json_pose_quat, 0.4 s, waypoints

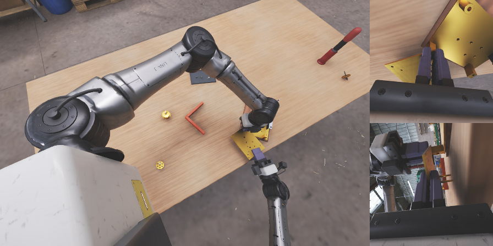R 533 11 39, 17 98 1, 0 1 -100, 3. L 557 126 57, 0 0 -100, 90 -43 0, 6. Base. Head 62 68. Camera 186 50 701, 17 33 -93, 88 -47 0
{"right": {"position": [0.533, 0.011, 0.039], "rotation": [0.707, -0.702, 0.062, -0.062], "gripper": 0.003}, "left": {"position": [0.557, 0.126, 0.057], "rotation": [0.002, -0.846, -0.533, 0.000], "gripper": 0.006}, "base": [0.000, 0.000, 0.000], "head": [1.085, 1.187]}

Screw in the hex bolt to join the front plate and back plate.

{"right": {"position": [0.533, 0.012, 0.040], "rotation": [0.706, -0.702, 0.062, -0.062], "gripper": 0.000}, "left": {"rotation": [0.002, -0.996, -0.086, 0.000]}}
